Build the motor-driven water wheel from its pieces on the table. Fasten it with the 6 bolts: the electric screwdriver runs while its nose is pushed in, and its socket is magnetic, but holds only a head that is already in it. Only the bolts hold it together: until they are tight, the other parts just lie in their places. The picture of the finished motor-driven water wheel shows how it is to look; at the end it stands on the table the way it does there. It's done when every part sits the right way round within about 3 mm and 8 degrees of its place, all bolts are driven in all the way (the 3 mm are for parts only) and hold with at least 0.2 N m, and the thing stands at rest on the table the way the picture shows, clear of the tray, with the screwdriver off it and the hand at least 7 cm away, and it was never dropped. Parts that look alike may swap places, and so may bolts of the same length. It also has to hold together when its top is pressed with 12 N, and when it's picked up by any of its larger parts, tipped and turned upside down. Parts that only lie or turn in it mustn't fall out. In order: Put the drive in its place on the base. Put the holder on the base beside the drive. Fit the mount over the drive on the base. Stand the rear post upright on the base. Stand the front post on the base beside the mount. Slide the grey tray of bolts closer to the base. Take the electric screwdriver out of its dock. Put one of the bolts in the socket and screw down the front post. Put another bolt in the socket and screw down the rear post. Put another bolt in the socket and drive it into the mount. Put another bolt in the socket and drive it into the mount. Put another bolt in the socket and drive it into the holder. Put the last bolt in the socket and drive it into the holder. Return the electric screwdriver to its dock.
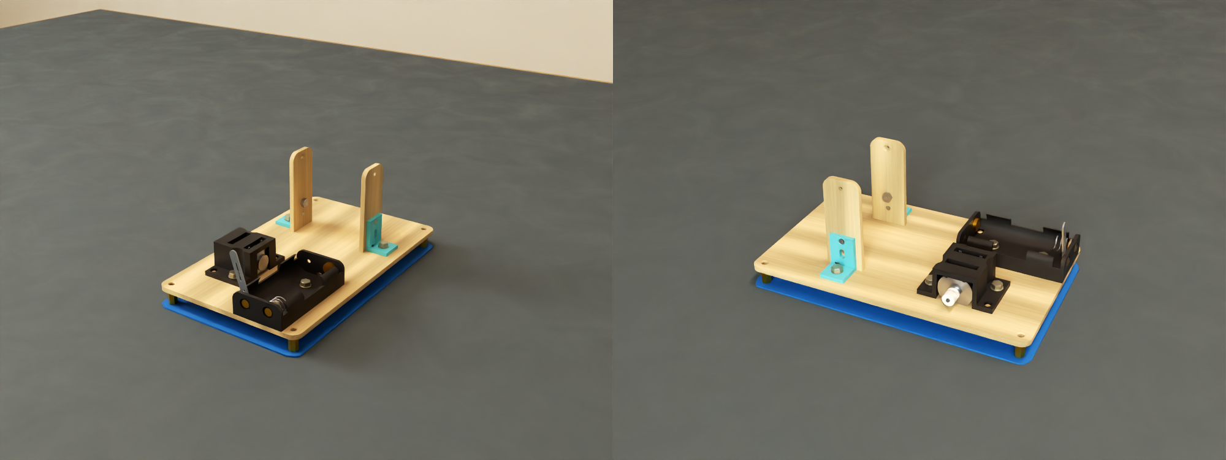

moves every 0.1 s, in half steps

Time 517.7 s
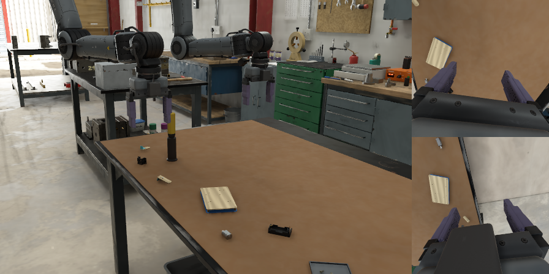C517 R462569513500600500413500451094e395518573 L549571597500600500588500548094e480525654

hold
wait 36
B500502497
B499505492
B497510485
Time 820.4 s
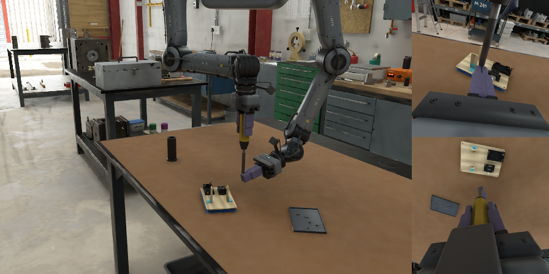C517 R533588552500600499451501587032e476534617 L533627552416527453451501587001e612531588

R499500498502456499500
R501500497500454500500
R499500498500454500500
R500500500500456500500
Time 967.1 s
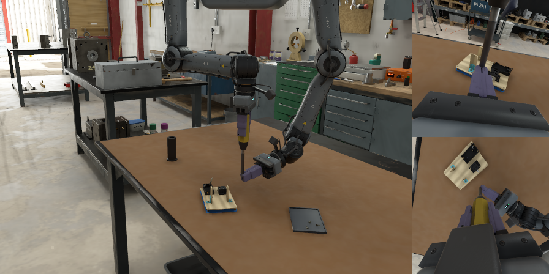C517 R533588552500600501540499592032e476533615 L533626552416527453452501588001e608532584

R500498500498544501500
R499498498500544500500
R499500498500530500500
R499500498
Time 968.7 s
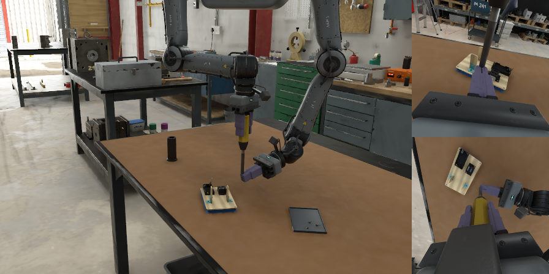C517 R533588552500600501565500576032e477533613 L533626552416527453452501588001e608532584

hold
hold
hold
hold
hold
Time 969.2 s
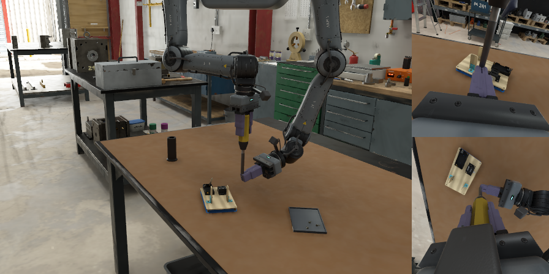C517 R533588552500600501565500576032e476533613 L533626552416527453452501588001e608532584

hold
hold
hold
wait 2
R502496499
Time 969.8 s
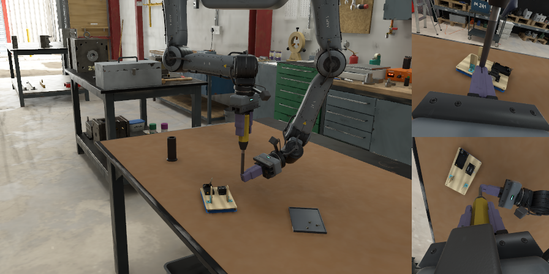C517 R533588552500600500565500576032e476533613 L533626552416527453452501588001e608532584

hold
hold
hold
hold
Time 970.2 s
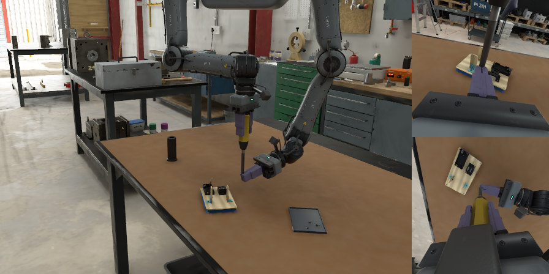C517 R533588552500600500565500576032e476533612 L533626552416527453452501588001e608532584

hold
hold
hold
hold
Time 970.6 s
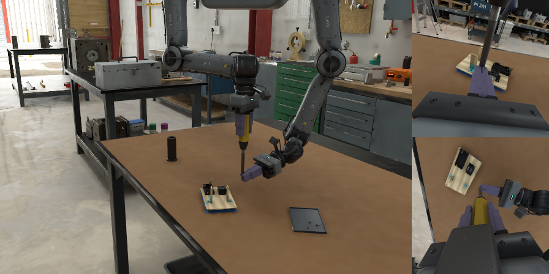C517 R533588552500600500565500576032e476533612 L533626552416527453452501588001e608532584

hold
hold
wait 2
R500496500
hold
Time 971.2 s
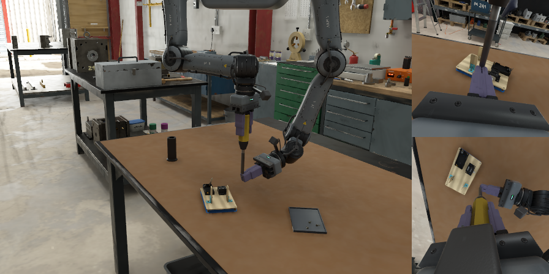C517 R533588552500600500565500576032e476533612 L533626552416527453452501588001e608532584

hold
hold
hold
hold
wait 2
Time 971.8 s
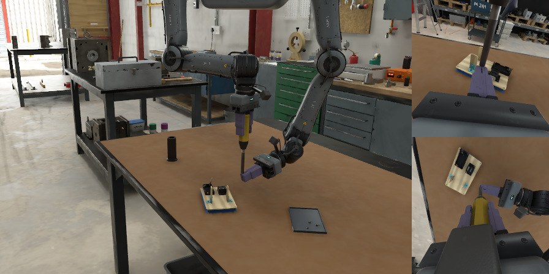C517 R533588552500600500565500576032e476533612 L533626552416527453452501588001e608532584

hold
hold
hold
R500500500
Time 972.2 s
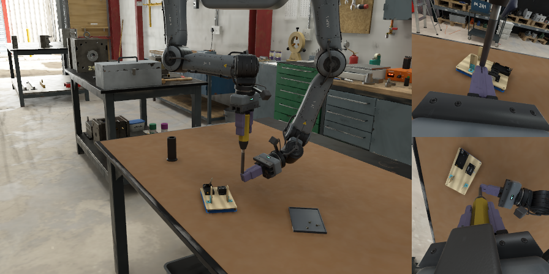C517 R533588552500600500565500576032e476533612 L533626552416527453452501588001e608532584

R500502500
R502502499500494500500
R501502497500484500500
R501502497500472500500
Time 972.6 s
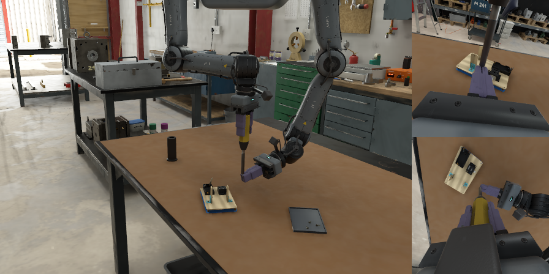C517 R533588552499600501558500582032e476533613 L533627552416527453452501588001e608532584

R501502497499462498500
R500500500497458499500
R501500502497458499500
R500500500499458498500
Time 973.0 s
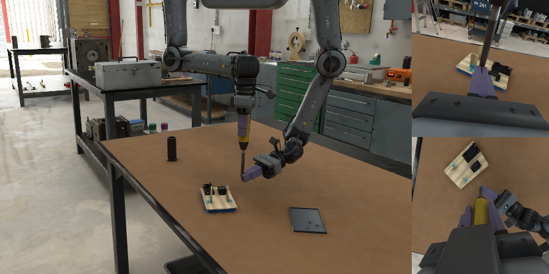C517 R533588552499600500529500596032e476533615 L533627552416527453452501588001e608532584

R500500500499458498500
R500500500499458498500
R499500498499458498500
R499500498500458500500
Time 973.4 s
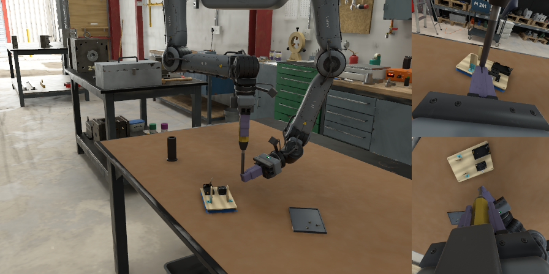C517 R533588552500600500497500600032e475534617 L533627552416527453452501588001e608532584

R500500496499458498500
R501500497500458500500
R502500499498458501500
R502500499497458499500
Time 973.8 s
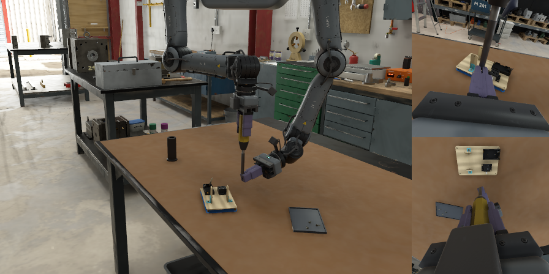C517 R533588552499600500465500594032e476534618 L533627552416527453452501588002e608532584

R502500499499458498500
R502500499499458498500
R500500500499458498500
R500500500499458498500
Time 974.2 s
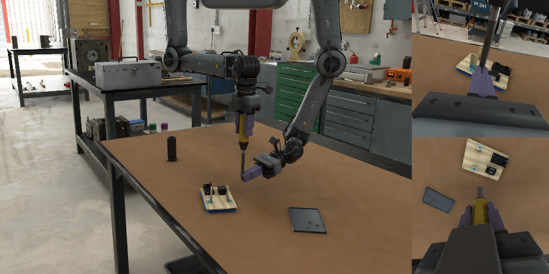C517 R533588552499600500436500577032e476534620 L533627552416527453452501588002e608532584

R499500498499458498500
R502500499499458498500
R501500497499462498500
hold
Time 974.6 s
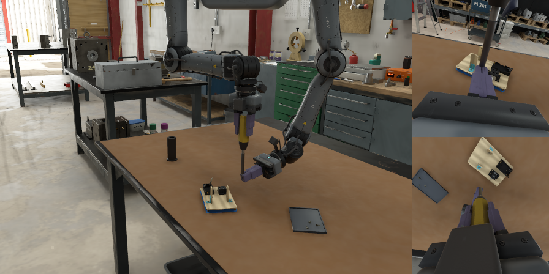C517 R533588552500600501417500555032e476534621 L533627552416527453452501588001e608532584

R500500500499500498500
hold
hold
R501500497
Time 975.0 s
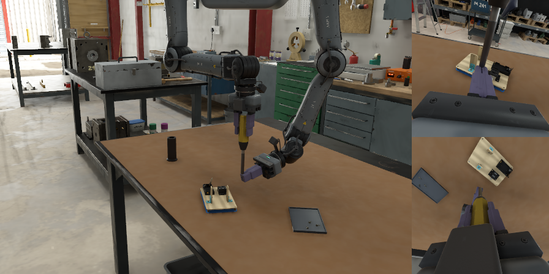C517 R533588552500600500417500556032e476534621 L533627552416527454452501588001e608532584

hold
hold
hold
hold
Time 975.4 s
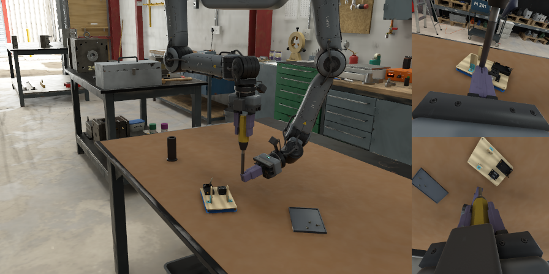C517 R533588552500600501418500557032e476534621 L533627552416527453452501588001e608532584

hold
hold
R502498499
R500496500
hold
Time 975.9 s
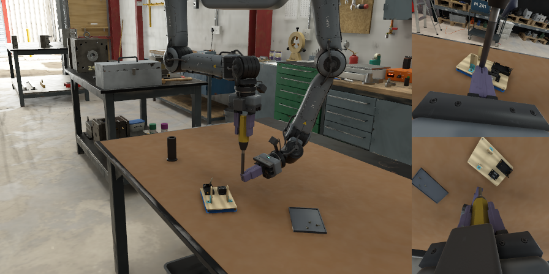C517 R533588552500600500418500557032e476534621 L533626552416527453452501588001e608532584

R499496498
hold
hold
hold
hold
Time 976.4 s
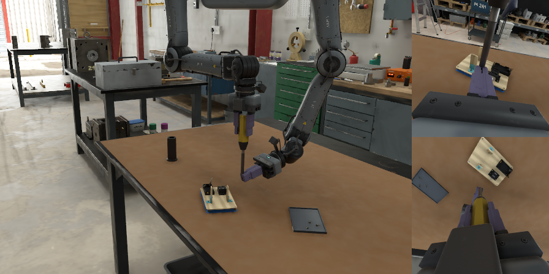C517 R533588552500600501418500557032e476534622 L533626552416527453452501588002e608532584

hold
hold
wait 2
R502496499498500501500
hold
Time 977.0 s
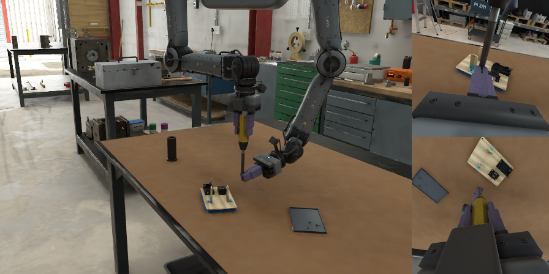C517 R533588552500600500418500557032e476534621 L533626552416527453452501588002e608532584

R500494500
hold
R499496498
hold
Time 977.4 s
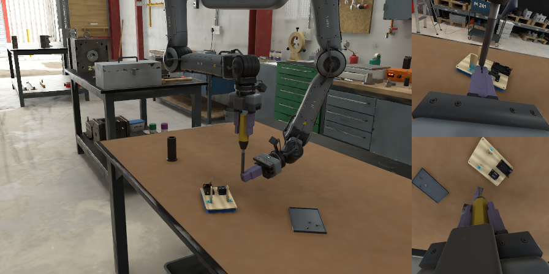C517 R533587552500600500418500557032e476534621 L533626552416527454452501588002e608532584

hold
hold
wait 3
R500496500
R500492500
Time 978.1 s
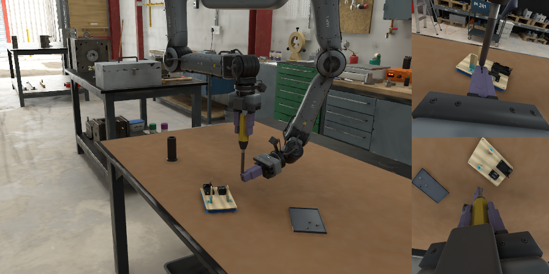C517 R533587552500600500418500557032e476534621 L533626552416527454452501588002e608532584

R500488500
R500484500
R500484500
hold
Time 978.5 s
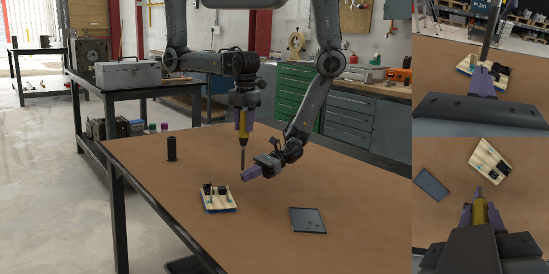C517 R533584552500600500418500557032e475534621 L533626552416527454452501588002e608532584

hold
hold
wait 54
R500502500
R500510500
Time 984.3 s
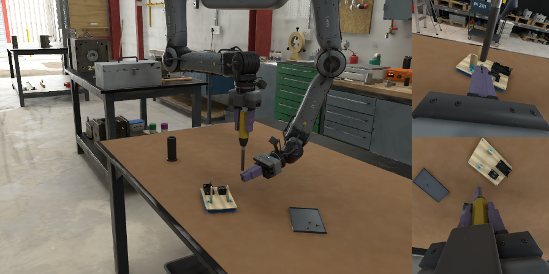C517 R533585552500600500418500557032e475534621 L533626552416527453452501588002e608532584

R501512502
R500508500
R500506500
R500504500
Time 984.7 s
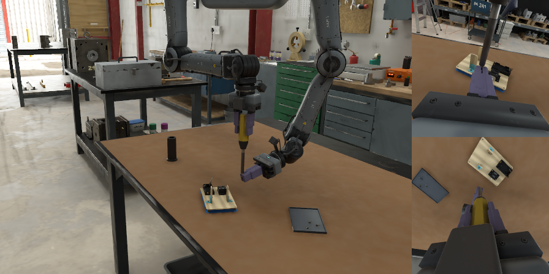C517 R533588552500600500418500557032e476534621 L533626552416527453452501588002e608532584

hold
R500500500
hold
hold
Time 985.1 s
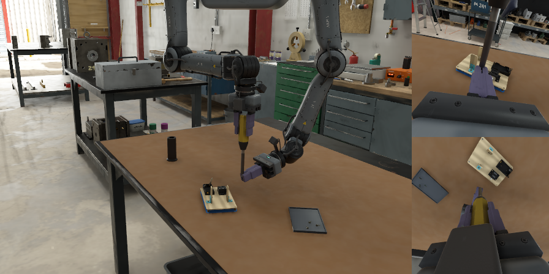C517 R533588552500600500418500557032e476534622 L533626552416527453452501588002e608532584

hold
hold
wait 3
R502498499
hold
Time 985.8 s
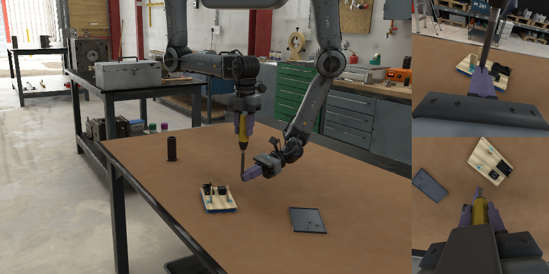C517 R533588552500600500418500557032e476534621 L533626552416527453452501588002e608532584

R500498500
hold
hold
hold
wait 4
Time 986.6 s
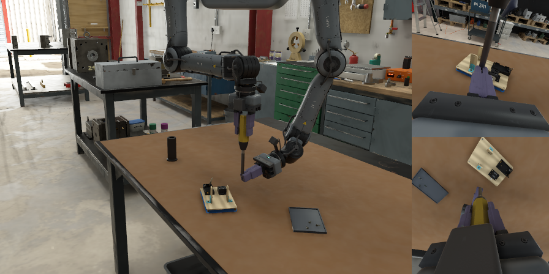C517 R533588552500600500418500557032e476534621 L533626552416527453452501588002e608532584

R500500500
R502500499
hold
hold
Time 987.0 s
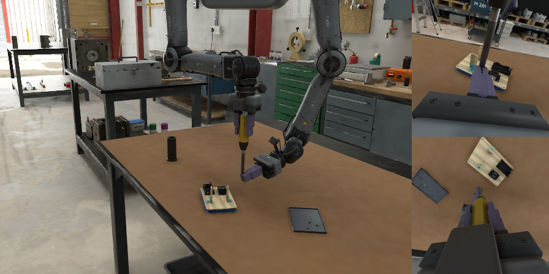C517 R533588552500600500418500557032e476534621 L533627552416527453452501588002e608532584

R500500500
hold
hold
hold
hold
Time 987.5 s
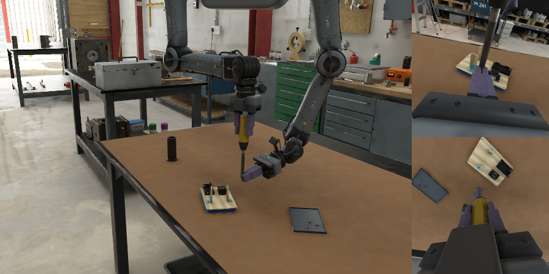C517 R533588552500600500418500557032e476534621 L533627552416527454452501588002e608532584

hold
hold
R500502500499504498500
R500502500499512498500
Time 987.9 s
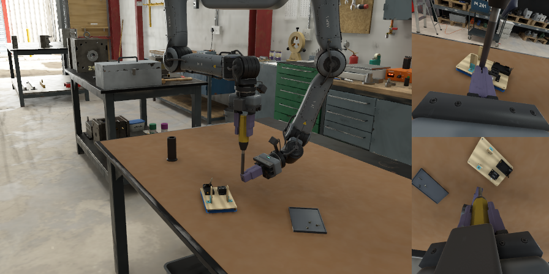C517 R533588552500600500418500558032e476534621 L533627552416527454452501588002e608532584

R499502498499526498500
R501502497500538500500
R502502499500542500500
R503500501499542498500
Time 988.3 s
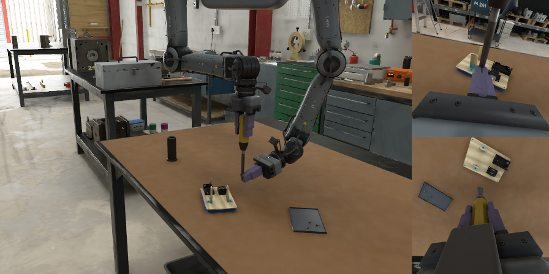C517 R533588552500600500436500577032e476534620 L533627552416527454452501588001e608532584

R501500502499542498500
R501500502499542498500
R500500500499544498500
R498500501500544500500
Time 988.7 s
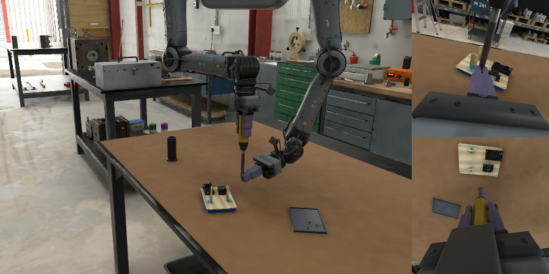C517 R533588552500600500464500593032e475534619 L533627552416527454452501588002e608532584

R499500498500542500500
R499500498500542500500
R501500497500542500500
R502500499500542500500
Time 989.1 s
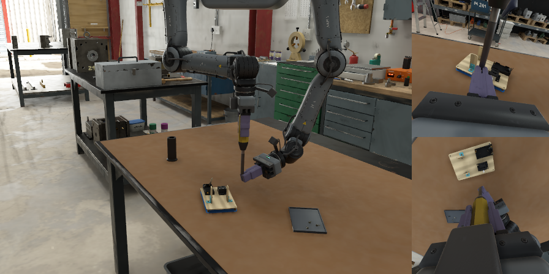C517 R533588552500600500496500600032e476534617 L533627552416527454452501588002e608532584

R502502499497542499500
R501502502497542499500
R500500500500544500500
R500500500500544500500
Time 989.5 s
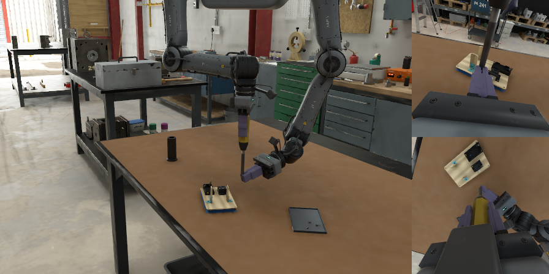C517 R533588552499600500530500596032e476533615 L533627552416527454452501588002e608532584

R500500500499542498500
R501502502499542498500
R502502499500542500500
R501500497500538500500
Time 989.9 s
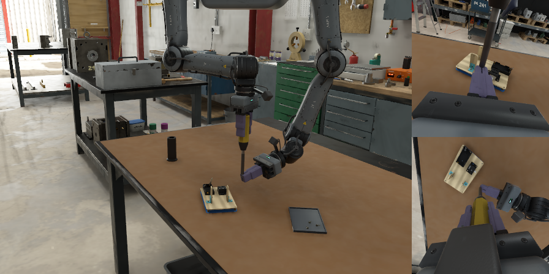C517 R533589553500600500556500583032e477533613 L533627552416527454452501588001e608532584

hold
R500502500
R501502502500496500500
hold
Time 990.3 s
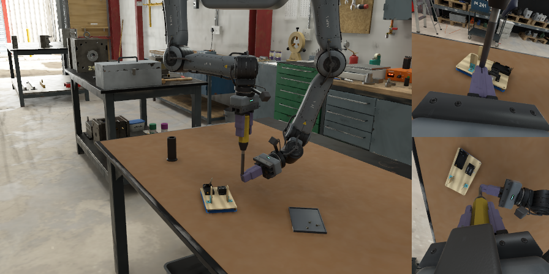C517 R533589552500600500566500575032e477533613 L533627552416527454452501588001e608532584

hold
hold
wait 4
R500500500
R500498500
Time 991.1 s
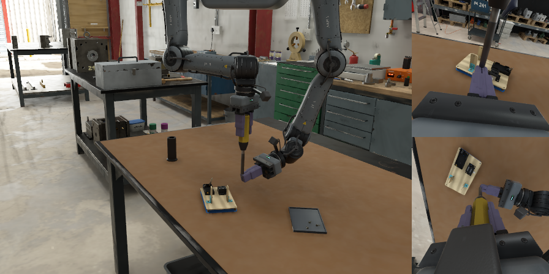C517 R533588552500600500565500576032e477533613 L533627552416527454452501588001e608532584

R500496500
hold
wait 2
R500496500
hold
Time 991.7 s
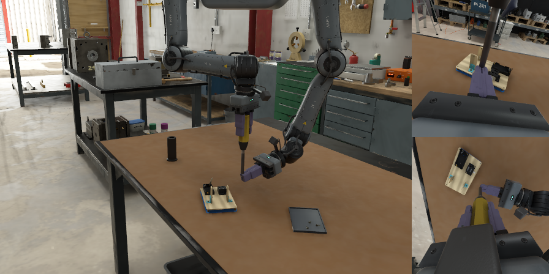C517 R533588553500600500565500576032e476533613 L533626552416527454452501588001e608532584

hold
R502498499
hold
hold
hold
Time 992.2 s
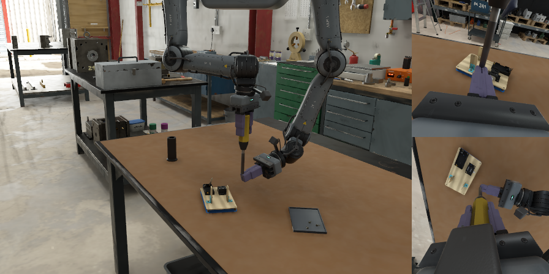C517 R533588552500600500565500576032e476533612 L533626552416527453452501588001e608532584

hold
R500496500
hold
hold
R500496500
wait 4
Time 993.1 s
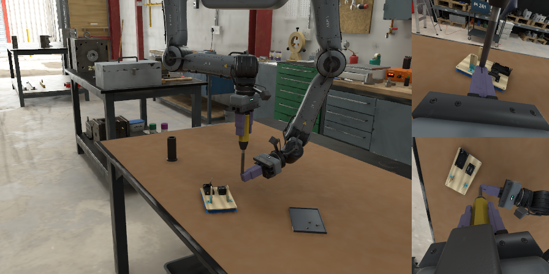C517 R533588552500600500565500576032e476533612 L533626552416527454452501588001e608532584

hold
hold
hold
hold
R500496500
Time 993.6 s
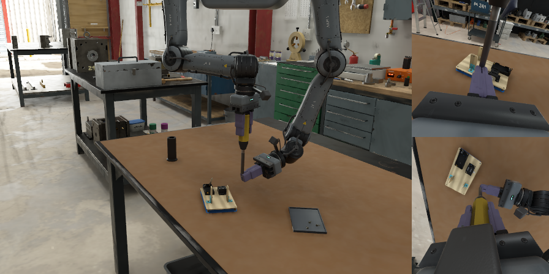C517 R533588552500600500565500576032e476533612 L533626552416527454452501588001e608532584

hold
hold
R500496500
hold
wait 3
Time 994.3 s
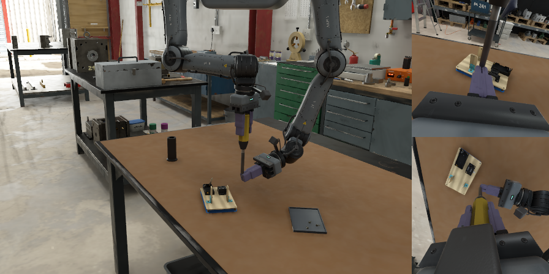C517 R533588553500600500565500576032e476533612 L533626552416527454452501588001e608532584

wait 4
R500498500
R500502500
R502504499
R503504501500494500500
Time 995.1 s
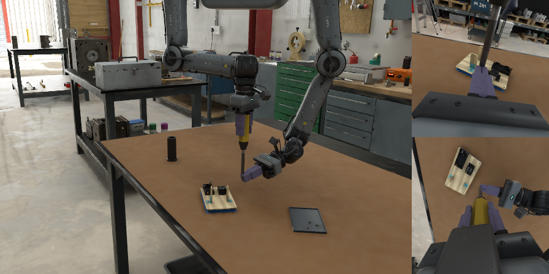C517 R533588552500600500565500576032e477533612 L533627552416527454452501588001e608532584

R500502500500478500500
R500502500500464500500
R502502499499460498500
R503502501499456498500
